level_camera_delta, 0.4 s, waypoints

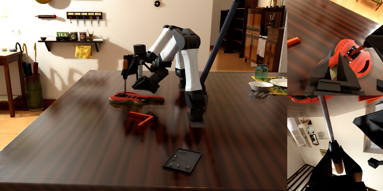R -103 346 1586, -46 7 -89, 89 1 -46, 29. L -48 404 1527, -76 60 -25, -31 1 95, 24. Camera 1262, 0 28 96, 100 -1 0

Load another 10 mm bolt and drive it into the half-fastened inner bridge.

R500503500500500500490 L500500500
